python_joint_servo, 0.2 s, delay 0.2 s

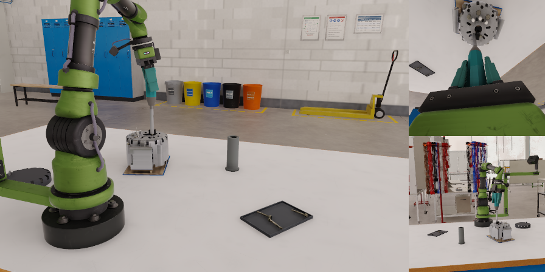R joints 8 9 22 93 -40 88 42, 402 39 271, 13 -16 -98, 78 63 0, 36. Camera -504 -452 383, 91 31 -26, 33 -94 1
arm.servo_j([0.136, 0.153, 0.376, 1.628, -0.703, 1.533, 0.734])
arm.gripper.move(0.036)

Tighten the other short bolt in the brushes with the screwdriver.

arm.servo_j([0.136, 0.155, 0.376, 1.641, -0.697, 1.513, 0.746])
arm.gripper.move(0.026)
